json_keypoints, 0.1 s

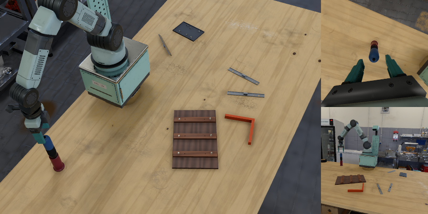R 1 -481 242, 0 0 -100, -50 86 0, 62. Camera 917 -1001 1465, -37 53 -77, 86 51 -6
{"arm": {"points": [1.0, -480.8, 362.1, 21.7, -516.4, 242.1, -19.6, -445.5, 242.0]}}

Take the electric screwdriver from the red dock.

{"arm": {"points": [1.1, -481.7, 330.1, 18.3, -511.3, 210.1, -16.0, -452.5, 210.0]}}
